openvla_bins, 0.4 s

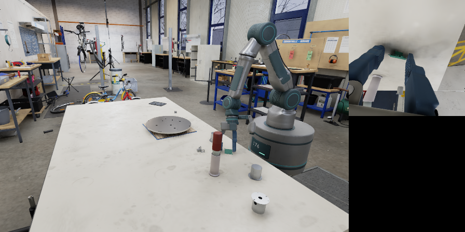R 308 178 1042, -2 99 -13, 98 0 -18, 52. Base. Camera 530, 1 -94 -33

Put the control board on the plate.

128 130 128 128 128 128 147 128 128 128
